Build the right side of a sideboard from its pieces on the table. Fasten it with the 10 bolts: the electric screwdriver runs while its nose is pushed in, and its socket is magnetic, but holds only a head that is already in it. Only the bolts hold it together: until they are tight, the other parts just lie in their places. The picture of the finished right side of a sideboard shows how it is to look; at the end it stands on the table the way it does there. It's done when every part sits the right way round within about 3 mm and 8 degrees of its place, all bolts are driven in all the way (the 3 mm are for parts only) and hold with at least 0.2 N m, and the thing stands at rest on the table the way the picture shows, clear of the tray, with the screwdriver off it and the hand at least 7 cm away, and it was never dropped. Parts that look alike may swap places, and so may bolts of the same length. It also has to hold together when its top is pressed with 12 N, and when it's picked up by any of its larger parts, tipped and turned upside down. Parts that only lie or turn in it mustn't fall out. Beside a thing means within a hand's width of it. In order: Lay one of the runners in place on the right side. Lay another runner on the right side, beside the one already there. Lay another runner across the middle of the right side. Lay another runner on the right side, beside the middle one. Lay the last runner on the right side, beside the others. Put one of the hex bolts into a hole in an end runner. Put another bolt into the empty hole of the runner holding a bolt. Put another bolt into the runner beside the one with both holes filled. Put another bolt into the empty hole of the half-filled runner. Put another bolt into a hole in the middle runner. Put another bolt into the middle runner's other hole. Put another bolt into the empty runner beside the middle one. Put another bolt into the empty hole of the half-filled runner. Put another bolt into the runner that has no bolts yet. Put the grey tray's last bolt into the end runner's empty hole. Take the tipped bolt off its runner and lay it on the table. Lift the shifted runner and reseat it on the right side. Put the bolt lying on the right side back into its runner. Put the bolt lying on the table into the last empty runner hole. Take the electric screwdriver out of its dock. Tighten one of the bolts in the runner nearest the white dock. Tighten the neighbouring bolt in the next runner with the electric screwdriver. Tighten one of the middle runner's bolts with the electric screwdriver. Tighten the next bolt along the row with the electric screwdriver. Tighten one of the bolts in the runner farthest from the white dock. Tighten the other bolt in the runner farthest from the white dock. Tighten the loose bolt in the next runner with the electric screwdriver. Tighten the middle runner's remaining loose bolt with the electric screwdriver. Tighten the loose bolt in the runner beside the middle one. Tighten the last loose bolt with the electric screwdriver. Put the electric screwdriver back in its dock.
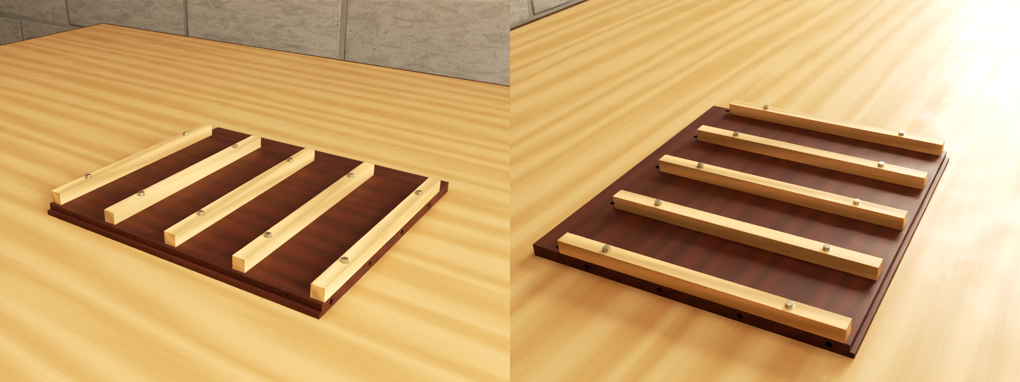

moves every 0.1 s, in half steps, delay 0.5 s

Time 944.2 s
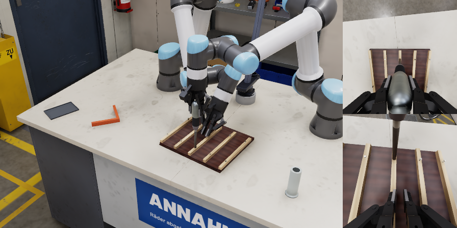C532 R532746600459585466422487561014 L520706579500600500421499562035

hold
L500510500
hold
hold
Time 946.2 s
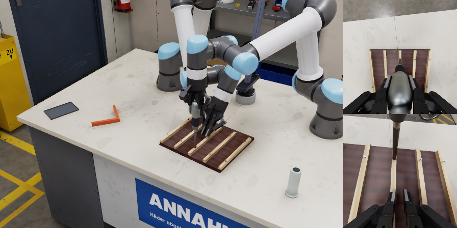C532 R532746600459585467422487561014 L520706579500600500421500562035

hold
hold
hold
hold
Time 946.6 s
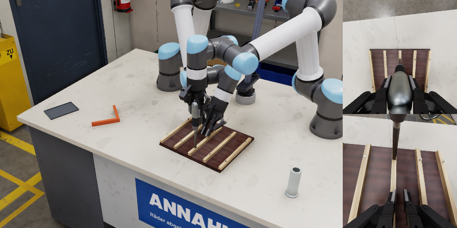C532 R532746600459585467422487561014 L520706579500600500421500562035

hold
hold
hold
hold
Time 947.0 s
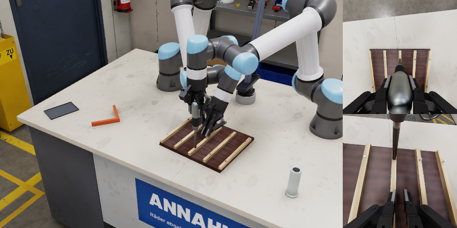C532 R532746600459585467422487561014 L520706579500600500421500562035

hold
hold
hold
hold
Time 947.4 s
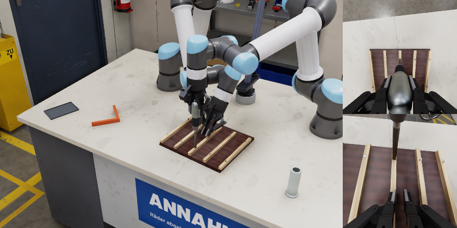C532 R532746600459585467422487561014 L520706579500600500421500562035

hold
hold
L502508499
L502504499
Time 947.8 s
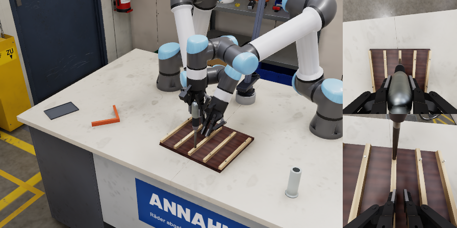C532 R532746600459585467422487561014 L520706579500600500421500562035

L500496500
L495486503
L488478507
R498498501 L470472516
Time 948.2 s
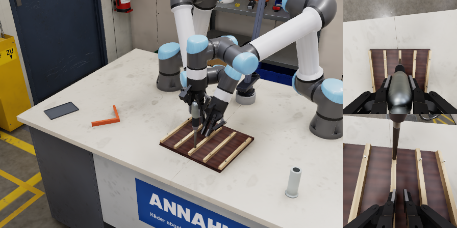C532 R532746600459585467422487561014 L520706579500600500421500562035

R498490504 L455476522
R485478514499502498500 L444488531
R469470526 L439496534
R452482536 L451502527
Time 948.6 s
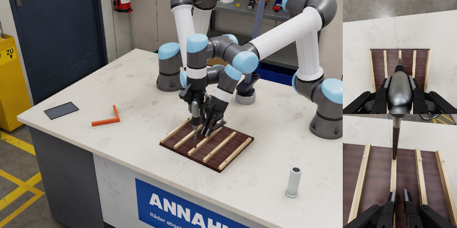C532 R532746600459585467422487561014 L519705579501600500421501562035

R442500544 L470502516
R451514539501500502500 L486500508
R467522527502498503500
R482522513
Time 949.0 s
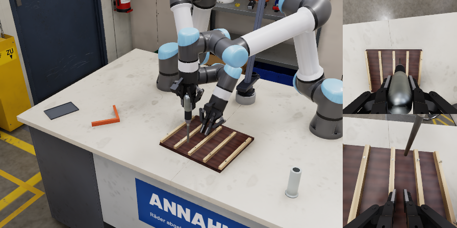C532 R530743602459585467422487562014 L509701585500600500421500562035

R493516504
R498510501
R500506500 L500498500
hold
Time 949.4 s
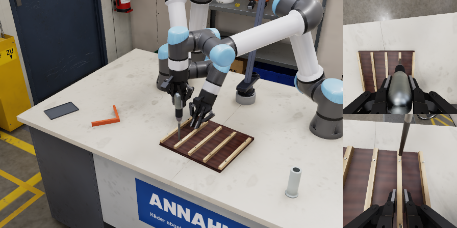C532 R519743610459585466422487561014 L503701588500600500421500562035

hold
hold
hold
hold
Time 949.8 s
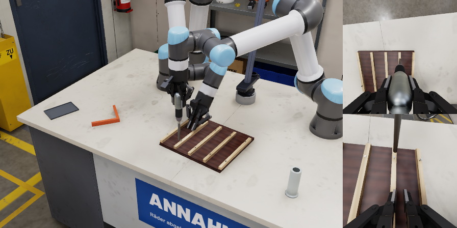C532 R517746611459585466422486561014 L503701588500600500421500562035

hold
hold
hold
hold
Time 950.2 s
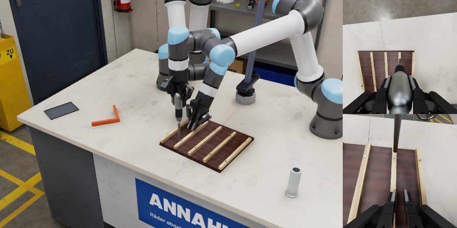C532 R517746611459585466422486561014 L503701588500600500421500562035

hold
hold
hold
hold
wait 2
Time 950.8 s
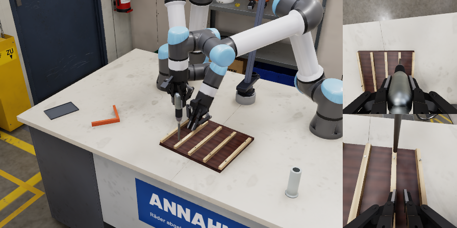C532 R517746611459585466422486561014 L503701588500600500421500562035

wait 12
L501500502
L505500504
L507502508
L508504509
L507506508
L506506506
L502506503
L501506502
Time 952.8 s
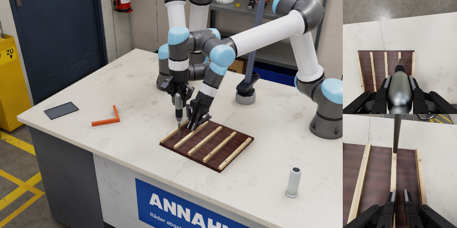C532 R517746611459585466422486561014 L504702589500600500421500562035

L501508502
L501512502
L500512500
L500510500
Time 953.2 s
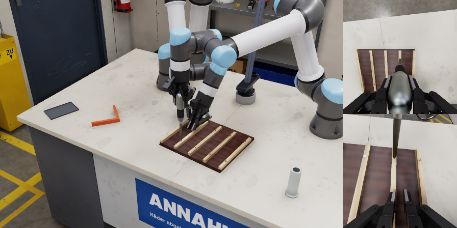C532 R517746611459585466422486561014 L505703590500600500421500562035

hold
hold
hold
hold
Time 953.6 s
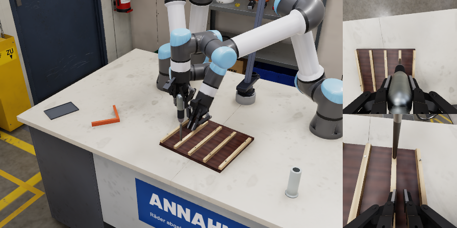C532 R517746611459585466422486561014 L505705590500600500421500562035

hold
hold
hold
hold
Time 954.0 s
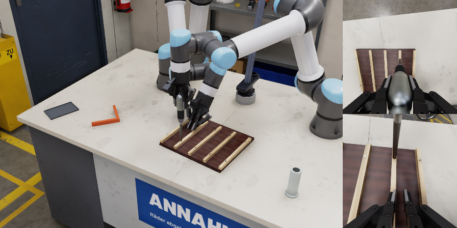C532 R517746611459585466422486561014 L505705590500600500421500562035

hold
hold
L501508502
hold
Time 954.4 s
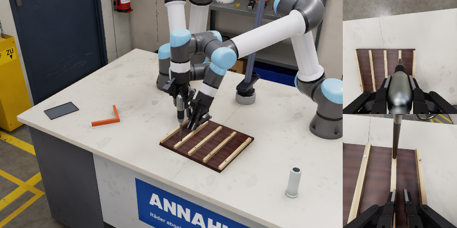C532 R517746611459585466422486561014 L505705590500600500421500562035

L502508499
L502508499
hold
L500508500
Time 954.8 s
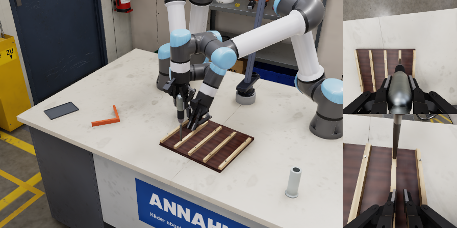C532 R517746611459585466422486561014 L505705590500600500421500562035

hold
hold
hold
L501508502
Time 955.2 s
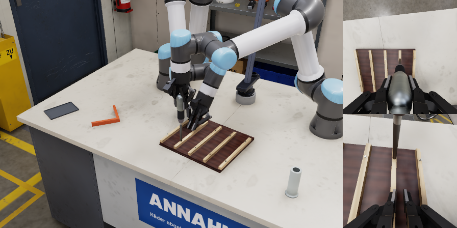C532 R517746611459585466422486561014 L505705590500600500421500562035

hold
hold
hold
hold
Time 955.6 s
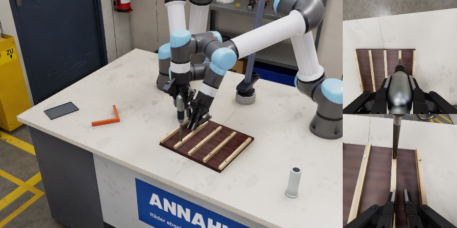C532 R517746611459585466422486561014 L505705590500600500421500562035

L500510500
hold
hold
hold
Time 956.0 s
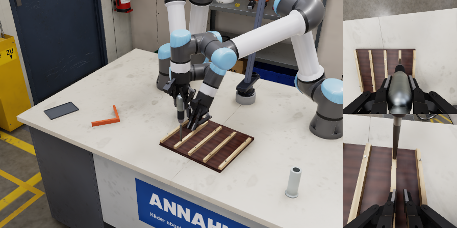C532 R517746611459585466422486561014 L505705590500600500421500562035

L503510501
hold
hold
L500508500
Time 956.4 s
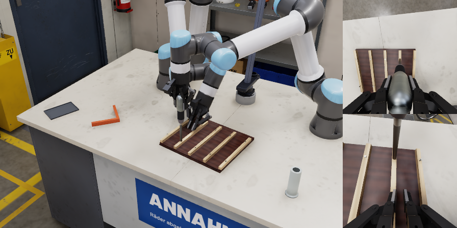C532 R517746611459585466422486561014 L505705590500600500421500562035

hold
hold
hold
hold
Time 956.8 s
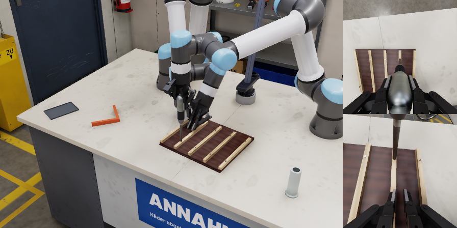C532 R517746611459585466422486561014 L506706590500600500421500562035

hold
hold
hold
L500508500
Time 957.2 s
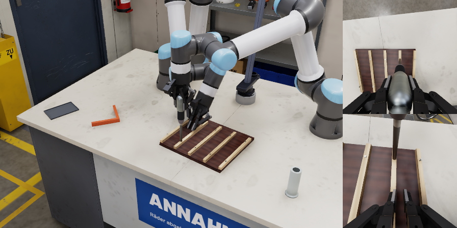C532 R517746611459585466422486561014 L505706590500600500421500562035

hold
hold
hold
L500508500
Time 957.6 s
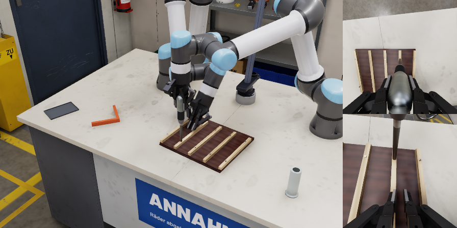C532 R517746611459585466422486561014 L505706590500600500421500562035

hold
hold
L501508502
hold
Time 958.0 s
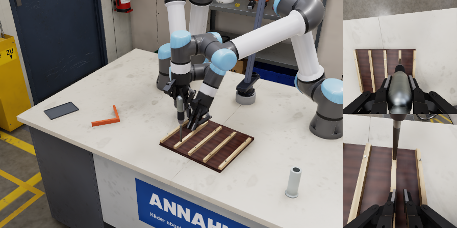C532 R518746611459585466422486561014 L505706590500600500421500561035

L500510500
hold
hold
hold
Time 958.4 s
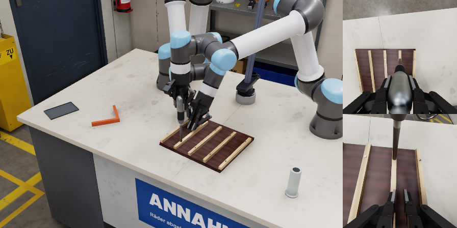C532 R518746611459585466422486561014 L505706590500600500421500562035

hold
hold
L501510502
hold
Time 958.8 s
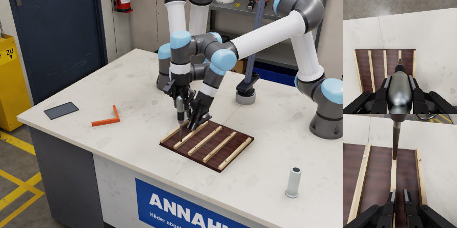C532 R518746611459585466422486561014 L505706590500600500421500562035

L500510500
hold
hold
hold
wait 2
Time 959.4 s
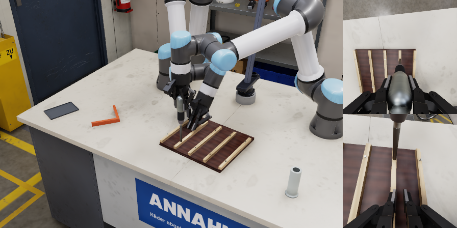C532 R518746611459585466422486561014 L505706590500600500421500562035

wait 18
L501506502
L501498502
L497488502
L490480503
R498500501 L474472515
R497494502502500499500 L457472526
R485482509502498499500 L449486532
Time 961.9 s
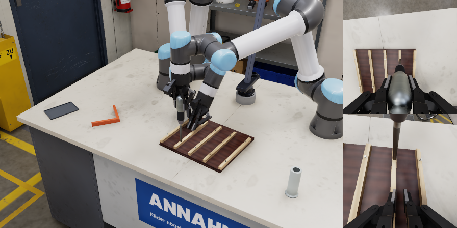C532 R518746611459585466422486561014 L505706590500600500421500562035

R468472517502498499500 L445492533
R451478531502498499500 L452500529
R444494543 L468504517
R451512543500502500500 L483504510
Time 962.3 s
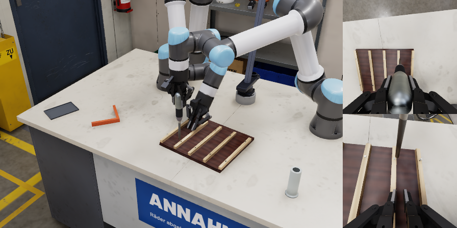C532 R517746611459585467422486561014 L501701593500600500421500562035

R467522531498504501500
R481522516
R491518505499502503500 L499498498
R498512501
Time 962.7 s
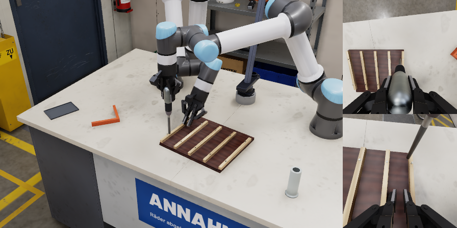C532 R509742617460586467421486559014 L491701599500600500421500562035

R500506500
hold
hold
hold
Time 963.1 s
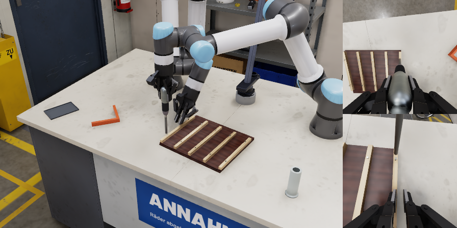C532 R503746622460585467422487561014 L489701600500600500421500562035

hold
hold
hold
hold
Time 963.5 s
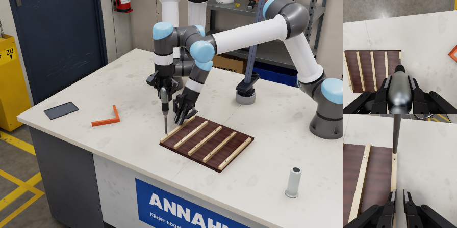C532 R503746622459585467422486561014 L489701600500600500421500562035

hold
hold
hold
hold
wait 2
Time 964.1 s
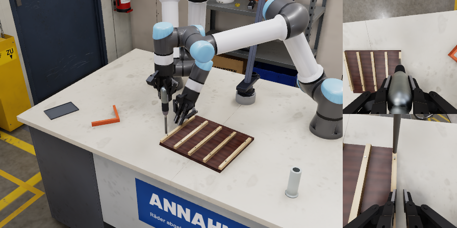C532 R503746622459585467422486561014 L489701600500600500421500562035

hold
hold
hold
hold
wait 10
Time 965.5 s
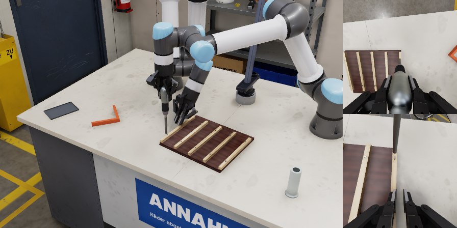C532 R503746622459585467422486561014 L489701600500600500421500562035

hold
L502498503
L503500505
L504502507
L507504508
L506506506
L504508502
L501508502
L499508503
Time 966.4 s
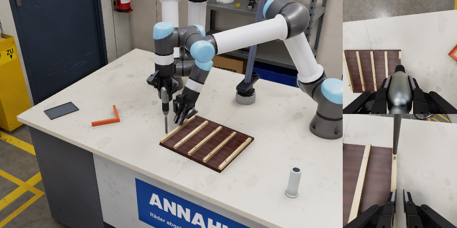C532 R503746622459585467422486561014 L490702601500600500421500562035

L498512501
L500514500
L500514500
hold
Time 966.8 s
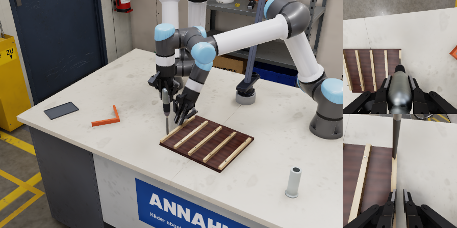C532 R503746622459585467422486561014 L491703601500600500421500562035

hold
hold
hold
hold
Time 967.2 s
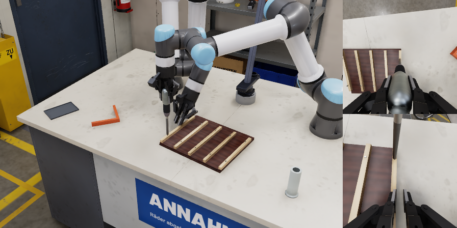C532 R503746622459585467422486561014 L491705602500600500421500562035

hold
hold
hold
hold
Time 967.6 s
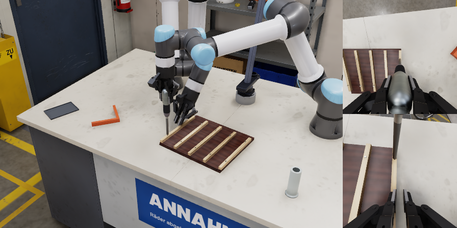C532 R503746622459585467422486561014 L491705602500600500421500562035

hold
L500508500
hold
L500508500
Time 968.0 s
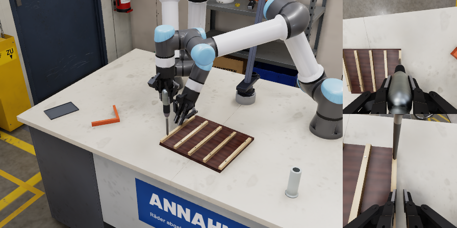C532 R503746622459585467422486561014 L491705602500600500421500562035

hold
L500508500
hold
hold
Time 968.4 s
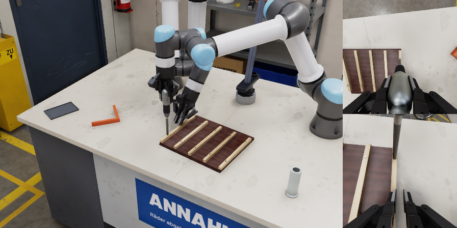C532 R503746622459585467422486561014 L491705602500600500421500562035

hold
hold
L500508500
hold
